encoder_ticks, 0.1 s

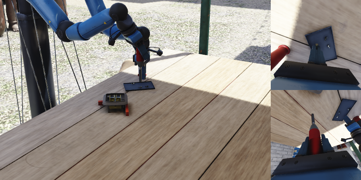R joints 3 42 76 27 -102 -52, 703 -148 240, 25 42 -87, -85 53 1, 38. L joints -18 26 72 0 -99 -150, 569 56 45, -1 0 -100, 20 -98 0, 3. Torso joints 660. Base. Camera 1514 -1475 740, -50 77 -39, 84 54 -2
2079,2523,2917,2350,891,1461,38,1844,2349,2871,2051,924,338,3,660,0,0,2048

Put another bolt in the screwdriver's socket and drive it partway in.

2079,2523,2919,2349,889,1462,28,1851,2348,2875,2078,933,386,0,660,0,0,2048
